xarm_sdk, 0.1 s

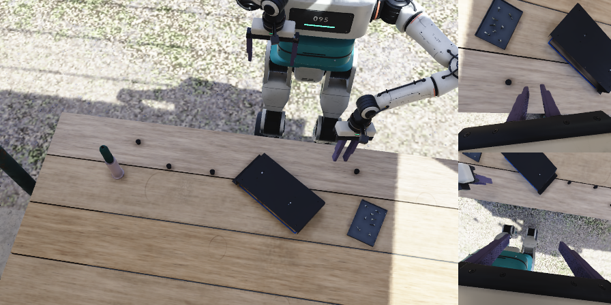R 267 -144 356, 0 0 -100, 0 -100 0, 128. L 458 138 85, 24 -16 -96, 24 -95 22, 29. Base. Camera 1278 -70 1661, -44 -11 -89, -16 99 -4
right.set_servo_cartesian([267.2, -143.7, 356.2, 179.9, 0.0, 0.2])
right.set_gripper_position(850)
left.set_servo_cartesian([458.1, 138.0, 85.3, 167.2, -10.9, 16.4])
left.set_gripper_position(195)
base.move(0.0, 0.0, 0.0)

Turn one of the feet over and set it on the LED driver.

right.set_servo_cartesian([267.3, -143.6, 356.2, 179.8, 0.0, 0.2])
left.set_servo_cartesian([464.4, 184.4, 77.8, 175.5, -2.8, 25.5])
left.set_gripper_position(215)
